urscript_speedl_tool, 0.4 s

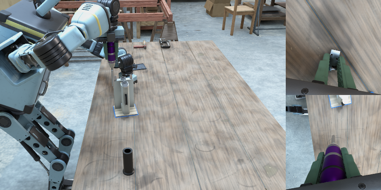R -139 439 1129, -1 100 2, 98 0 22, 31. L -88 814 1496, 8 99 7, 71 0 -71, 16. Base. Camera 831, -1 49 87, 100 1 0

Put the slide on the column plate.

speedl(in_tool([0.000, 0.000, 0.000, 0.00, 0.00, 0.00]), a=5) # right
rq_move(254) # right
speedl(in_tool([-0.010, 0.022, -0.125, -0.03, -0.04, 0.48]), a=5) # left
rq_move(255) # left
set_base([0.000, 0.000, 0.000])
